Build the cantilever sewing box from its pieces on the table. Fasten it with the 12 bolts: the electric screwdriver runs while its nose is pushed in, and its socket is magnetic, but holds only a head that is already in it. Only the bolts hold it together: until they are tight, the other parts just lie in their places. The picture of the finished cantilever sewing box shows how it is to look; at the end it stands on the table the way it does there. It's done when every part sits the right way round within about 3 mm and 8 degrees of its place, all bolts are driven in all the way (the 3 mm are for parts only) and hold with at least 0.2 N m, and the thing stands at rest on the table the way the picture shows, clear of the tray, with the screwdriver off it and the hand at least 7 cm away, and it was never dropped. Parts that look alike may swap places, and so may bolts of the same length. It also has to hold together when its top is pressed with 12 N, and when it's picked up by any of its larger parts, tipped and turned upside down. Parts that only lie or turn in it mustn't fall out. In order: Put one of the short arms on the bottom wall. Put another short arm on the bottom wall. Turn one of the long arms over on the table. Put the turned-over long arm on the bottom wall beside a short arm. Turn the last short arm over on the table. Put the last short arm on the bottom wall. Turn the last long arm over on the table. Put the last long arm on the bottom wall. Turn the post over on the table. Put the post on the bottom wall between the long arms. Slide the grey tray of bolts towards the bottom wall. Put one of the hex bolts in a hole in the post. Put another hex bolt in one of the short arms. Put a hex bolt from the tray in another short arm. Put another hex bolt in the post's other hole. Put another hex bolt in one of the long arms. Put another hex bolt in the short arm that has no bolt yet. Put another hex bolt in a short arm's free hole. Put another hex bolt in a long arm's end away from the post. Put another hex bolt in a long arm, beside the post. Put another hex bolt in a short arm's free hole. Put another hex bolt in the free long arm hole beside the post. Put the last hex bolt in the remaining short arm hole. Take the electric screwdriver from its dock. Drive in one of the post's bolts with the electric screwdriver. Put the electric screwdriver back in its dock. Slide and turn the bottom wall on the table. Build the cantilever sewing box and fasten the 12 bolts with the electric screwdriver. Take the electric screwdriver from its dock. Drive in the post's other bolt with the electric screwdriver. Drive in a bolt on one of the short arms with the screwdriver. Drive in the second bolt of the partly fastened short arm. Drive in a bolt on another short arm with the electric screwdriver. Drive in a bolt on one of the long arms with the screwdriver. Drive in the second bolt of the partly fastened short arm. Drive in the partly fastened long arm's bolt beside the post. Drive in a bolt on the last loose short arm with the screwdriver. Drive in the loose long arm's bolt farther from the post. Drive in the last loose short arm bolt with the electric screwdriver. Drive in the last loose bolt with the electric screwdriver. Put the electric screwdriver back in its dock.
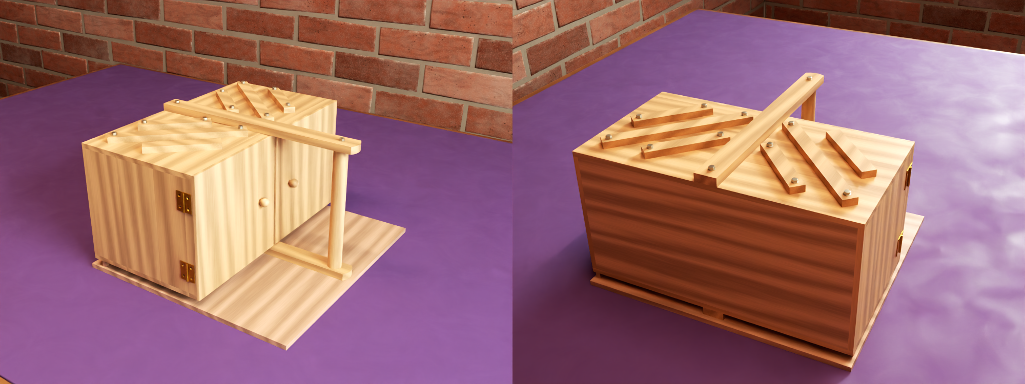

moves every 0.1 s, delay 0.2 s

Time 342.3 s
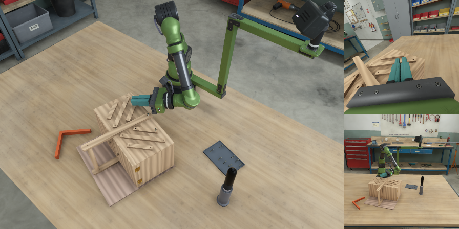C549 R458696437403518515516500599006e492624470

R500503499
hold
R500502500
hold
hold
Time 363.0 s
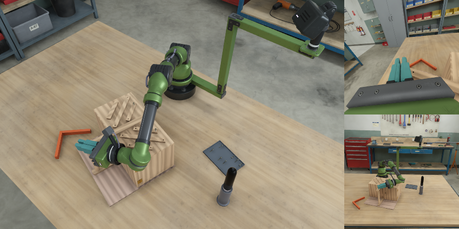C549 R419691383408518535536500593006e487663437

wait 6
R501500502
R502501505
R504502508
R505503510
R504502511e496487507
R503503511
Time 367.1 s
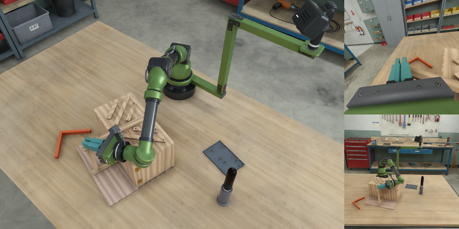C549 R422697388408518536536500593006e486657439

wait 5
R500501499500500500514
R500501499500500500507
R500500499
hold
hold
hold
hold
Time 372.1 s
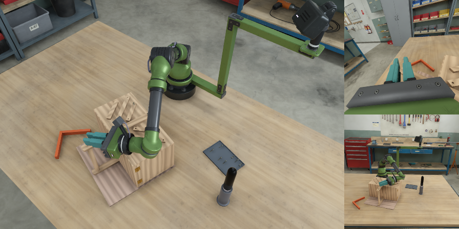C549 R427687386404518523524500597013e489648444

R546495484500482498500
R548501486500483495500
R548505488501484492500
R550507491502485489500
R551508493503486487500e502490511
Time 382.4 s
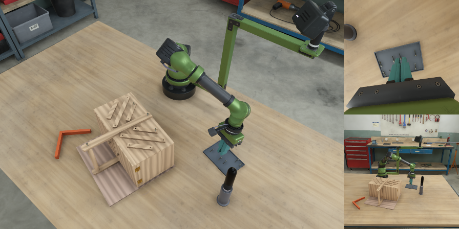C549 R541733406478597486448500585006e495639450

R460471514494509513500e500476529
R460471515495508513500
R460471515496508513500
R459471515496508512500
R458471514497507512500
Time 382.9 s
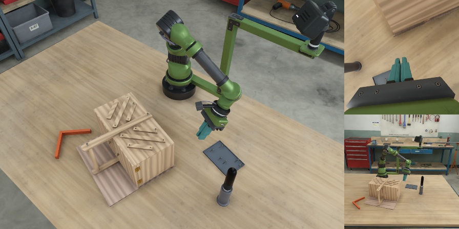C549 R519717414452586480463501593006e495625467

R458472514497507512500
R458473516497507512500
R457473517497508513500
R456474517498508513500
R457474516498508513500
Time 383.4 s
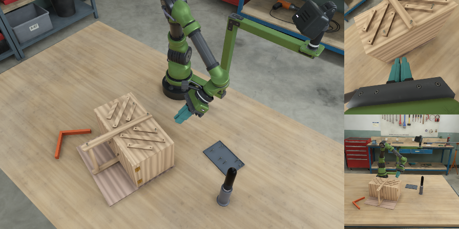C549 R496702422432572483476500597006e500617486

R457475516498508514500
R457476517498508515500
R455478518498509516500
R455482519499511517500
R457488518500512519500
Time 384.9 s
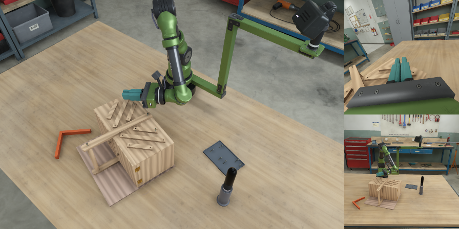C549 R449691441402512516516500599006e490622476

hold
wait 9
R501500502
R501501504
R501502508
R502502512
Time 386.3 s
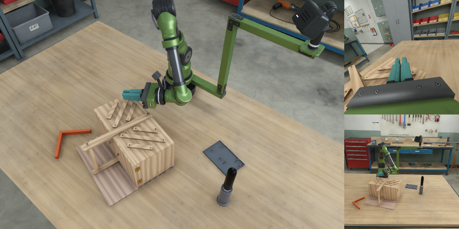C549 R450692442402512516516500599006e490622476

R502503512
R502504511
R502504507
R501504504
R500503501
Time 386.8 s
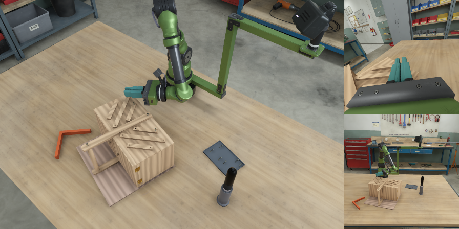C549 R450693447402512516516500599006e490621478

R500502500
R500502500
R500503500
hold
R500501499
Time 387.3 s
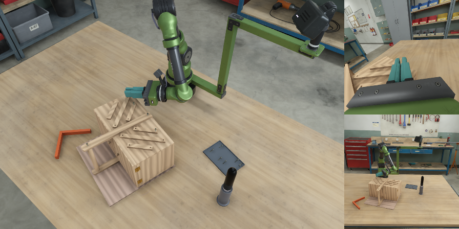C549 R450695448402512516516500599006e490622476

hold
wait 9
R500501500
R500502500
R500503500
R500504500
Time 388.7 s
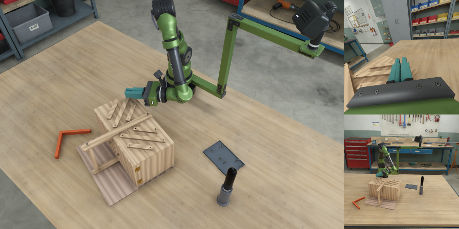C549 R451696447402512516516500599006e489622475

R500504500
R500503500
R500502500
hold
hold
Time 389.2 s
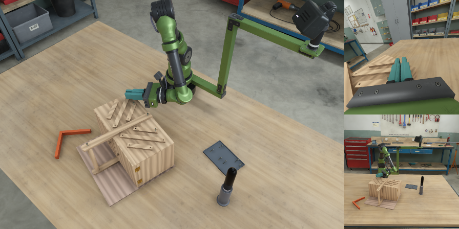C549 R451697447402512516516500599006e489623474

hold
hold
hold
hold
hold
hold
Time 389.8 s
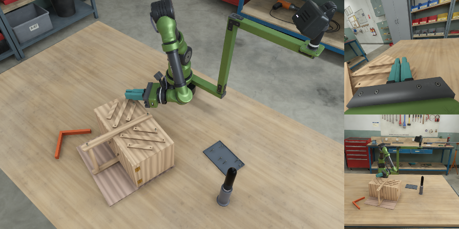C549 R451697447402512516516500599006e489623474

hold
hold
R500502501
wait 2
R499501500
hold
R499501499
hold
R500501499
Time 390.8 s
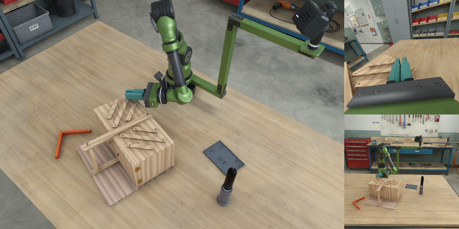C549 R451697447402512516516500599006e489623474

hold
R501501499
hold
R501501500
R500501501
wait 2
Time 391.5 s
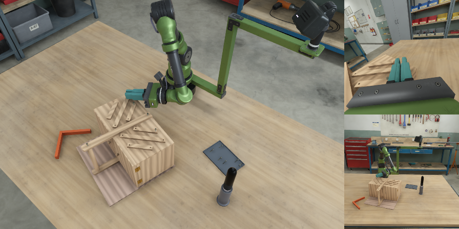C549 R451697447402512516516500599006e489623473

R500501500
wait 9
R500500500500499500514
R500500500500499500507
hold
hold
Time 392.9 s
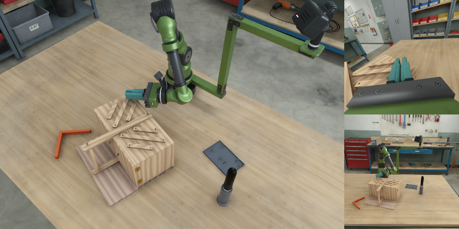C549 R451697447402512515515500599006e489623474

hold
R500499500
hold
hold
hold
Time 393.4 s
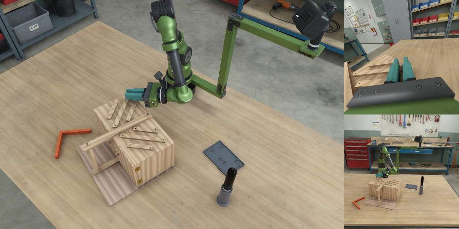C549 R451697447402512515515500599013e489623474

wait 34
R500499500
R500496500e498498505
R502490499500500499500
R505485497500498498500
R512483494500495496500
R520483491499493495500
R531488486499491493500
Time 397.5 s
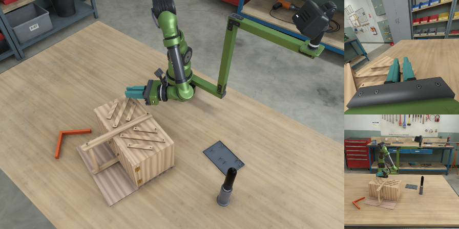C549 R452692447402514513513500599013e492619482

R539493483500490492500
R544500482500490492500
R546508483500490493500
R546513483500491493500
R546516483501492494500e496510468
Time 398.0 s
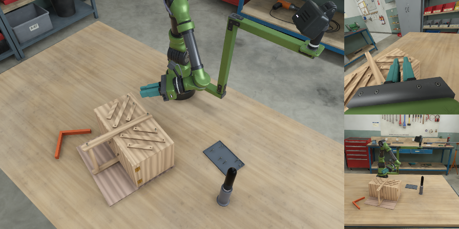C549 R472689438404528495495500600013e500617487

R545519483501493494500
R544520483501493494517
R544520483501494495500
R543521483501494495500
R543521483501493495500
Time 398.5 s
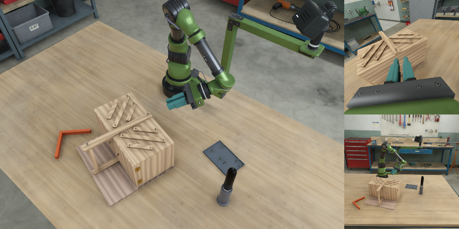C549 R497698430409538482481500598013e502624469

R542521484501493496500e518521471
R542521485500493497500
R542521486500493498500
R543521485500493499500
R543521484500493499500e530525482
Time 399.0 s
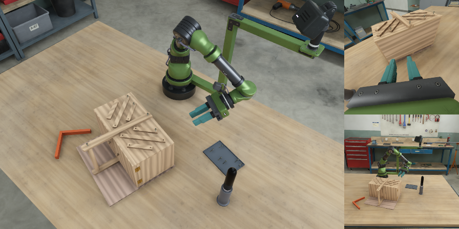C549 R520709421415545472469500595030e514635454

R543521484500493499500
R543522484500493499500
R543523484500491500500e529529489
R541524484500490500500
R540525484500490500500e523532491
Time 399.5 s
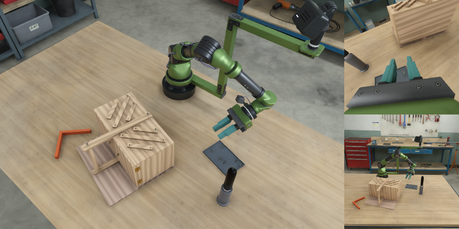C549 R542720414419545463459500591030e528646448

R538524485500490499500e518535489
R532522488500490499500e510535488
R524519490500491500500e505531490
R514514493500494500500
R507509496e500512496
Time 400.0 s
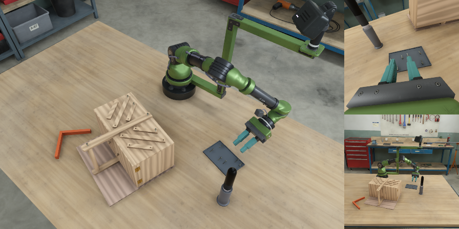C549 R564734406427545448442500581030e540668442

R503504498
R500502499
hold
hold
hold
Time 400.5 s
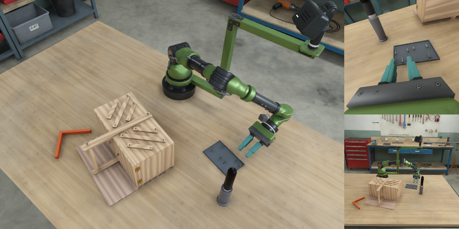C549 R567737404429545446439500579030e541671441

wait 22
R500500500500500500470
R499500500
R498501499
R498503498
R498504498
R497504498
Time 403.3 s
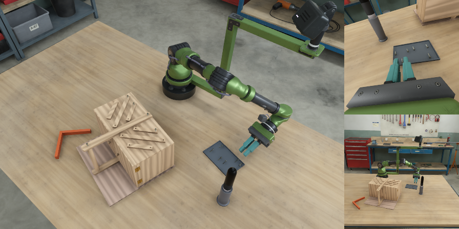C549 R566737404429545446439500579006e540671441

R497503498500501500500
R498503498
R498503498
R498504498
R497504498500501500500
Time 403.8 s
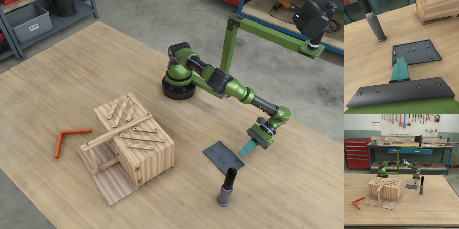C549 R565739403429545447440500580000e540673440

R497503498
R497502499
R497501498
R497500498e500496501
R497500498
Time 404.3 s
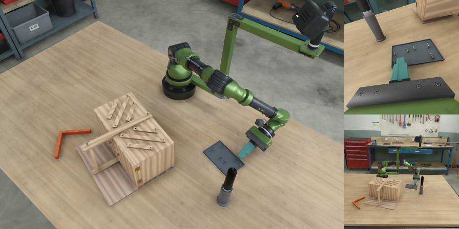C549 R563741402428545447441500580000e539673439

R498500498
R497500497
R496500497
R496500497
R497500498
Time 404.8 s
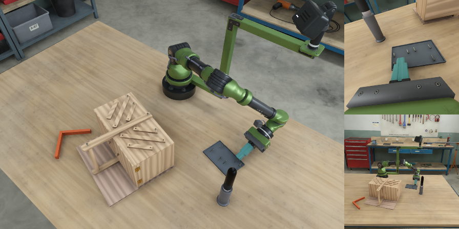C549 R562741401428545447441500580000e539672439

R498500499
R499499499
R501498500
R503497502500500500530
R505496503
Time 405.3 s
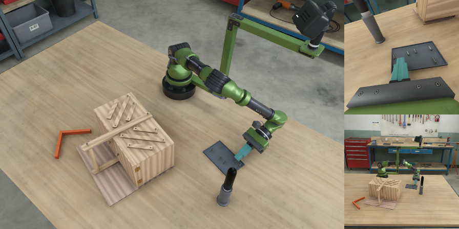C549 R560741400428545447441500580000e537672439

R505495504
R505494505
R506494504
R505495503
R503497502
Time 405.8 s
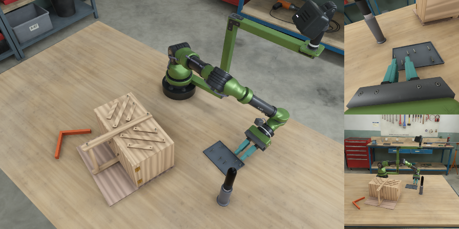C549 R563738402428545447441500580030e539670441

hold
hold
R500500500
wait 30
R499501500500500500481
R498502499
R496505497
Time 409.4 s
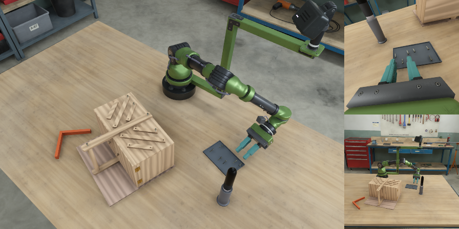C549 R564737402428545447441500580030e540670441

R494507496500501500500
R494507496
R495506496
R496505497
R496504498
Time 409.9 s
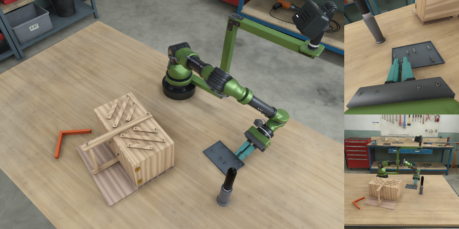C549 R561740400428545448441500581011e539672440

R497504498
R498503498
R498502498
R499501499
hold
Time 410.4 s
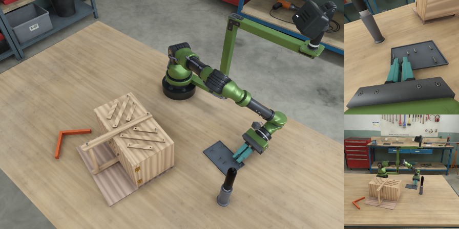C549 R560742399428545448441500581011e538673439

R500500500500500500489
hold
hold
hold
hold
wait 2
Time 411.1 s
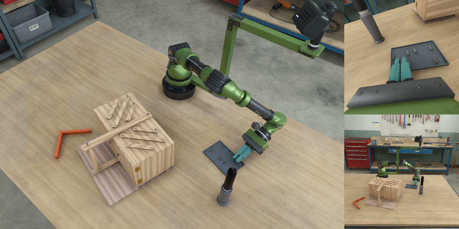C549 R560742399428545448441500581006e538673439

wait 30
R500498500
R499493500501500499500
R498486498502500497500e488491498
R495479496504500494500
R490472494507500490500e469472498
R484468491510500486500
R478467488513501482500
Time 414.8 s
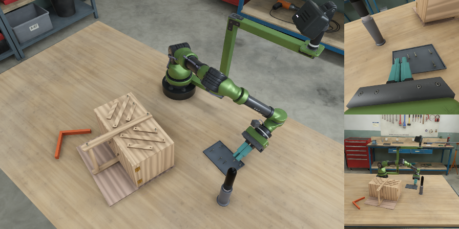C549 R558735398431553450441500581006e529665438

R473468486514501481500
R469470486513500482500
R467473486512500484500e444492506
R465475486512500484500
R463476487511501485500
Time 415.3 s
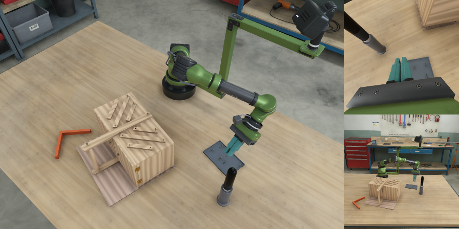C549 R544718391453582466441500581006e498654439

R461476489510502486500e459499512
R459477491510504486500
R458480493510507485500
R458481495509509485500
R457482496508510485500
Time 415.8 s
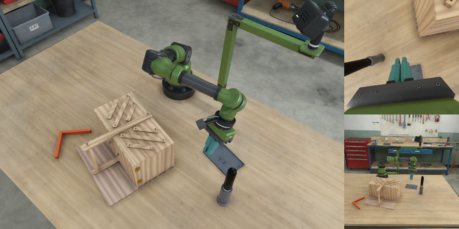C549 R523705385478597486445500583006e476654445

R457482496508511485500e478504510
R458483497508511485500
R458484499507511484500
R458484500506512484500
R457485502505513485500
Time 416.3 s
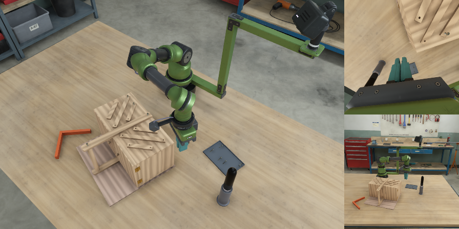C549 R500695383507600503462500593006e464655451

R455487505504513487500e483505511
R453489507503514490500
R453490508501516494500
R455494509500517497500
R459501510500517499500e480505518
